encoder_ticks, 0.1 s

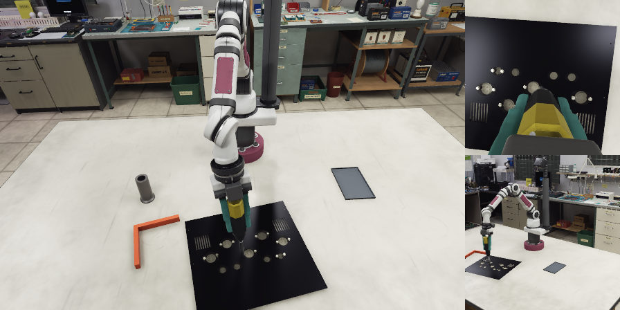R joints 7 33 94 -4 52 -39, 467 -26 142, 17 11 -98, 21 -97 -7, 33. Camera 883 -28 675, -78 -1 -62, 2 100 -3
2126,2424,3118,2008,2640,1599,33

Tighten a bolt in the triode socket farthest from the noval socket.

2161,2442,3090,2051,2682,1528,0
